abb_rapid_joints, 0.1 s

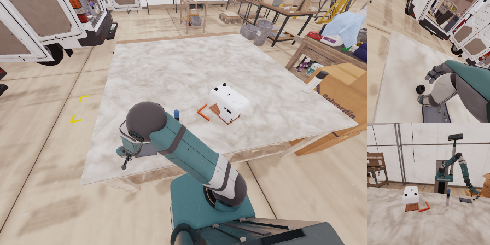R joints -56 44 113 -16 4, 356 470 44, -1 5 -100, 60 80 3, 42, tips 15 19 124, 24 76 125, 6 76 125. Torso joints 617. Base. Camera 13 161 800, 59 -10 -80, -17 -99 0
MoveAbsJ [-56.0,43.8,113.4,-16.0,3.7], vmax, fine, tool0;
g_MoveTo 42.1;
Set_thumb [15.1,19.2,124.1];
Set_index [23.9,76.1,125.0];
Set_middle [6.4,76.5,124.6];
Set_torso [617.2];
Set_base [0.0,0.0,0.0];

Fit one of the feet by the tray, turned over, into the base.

MoveAbsJ [-56.2,43.7,112.3,-13.1,0.1], vmax, fine, tool0;
g_MoveTo 9.1;
Set_thumb [17.2,42.8,118.5];
Set_index [22.8,64.4,123.6];
Set_middle [6.5,65.2,122.1];
